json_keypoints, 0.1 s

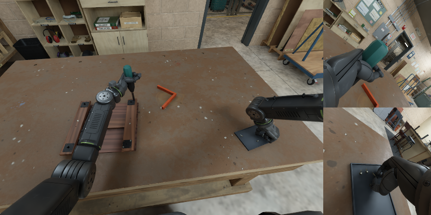R 407 -512 1, 0 0 -100, -49 -87 0, 3, tips 15 28 91, 15 51 91, 5 36 63, -8 34 56, -18 33 50. L 701 19 186, 26 -97 1, -96 -26 -8, 0, tips 14 -38 97, 19 -20 92, 6 -34 63, -8 -32 62, -19 -31 60. Base. Camera 128 -11 599, 65 -8 -75, -12 -99 0
{"right": {"points": [406.8, -512.6, 120.6, 412.6, -502.4, 0.6, 401.0, -522.6, 0.6], "thumb": [14.9, 27.6, 90.7], "index": [15.0, 50.7, 91.4], "middle": [5.4, 36.3, 62.6], "ring": [-8.3, 33.8, 55.7], "little": [-17.8, 32.7, 49.8]}, "left": {"points": [670.0, 135.2, 185.6, 691.3, 16.7, 185.6, 710.6, 21.9, 187.2], "thumb": [13.6, -38.4, 97.4], "index": [18.7, -19.7, 92.2], "middle": [5.8, -33.7, 62.7], "ring": [-8.3, -32.3, 61.8], "little": [-18.6, -31.2, 60.4]}, "base": [0.0, 0.0, 0.000]}

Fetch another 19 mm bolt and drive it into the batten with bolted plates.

{"right": {"points": [407.7, -512.4, 119.6, 412.5, -503.6, -0.4, 402.6, -521.0, -0.4], "thumb": [14.9, 31.6, 88.7], "index": [16.0, 46.7, 89.4], "middle": [5.4, 36.3, 60.6], "ring": [-8.3, 33.8, 53.7], "little": [-17.8, 32.7, 47.8]}, "left": {"points": [669.4, 136.5, 179.2, 690.7, 18.0, 181.0, 710.0, 23.2, 182.4], "thumb": [21.4, -53.8, 90.9], "index": [21.7, -3.3, 75.7], "middle": [5.8, -34.2, 59.0], "ring": [-8.7, -33.9, 55.0], "little": [-18.0, -33.2, 50.2]}, "base": [0.0, -0.1, 0.000]}
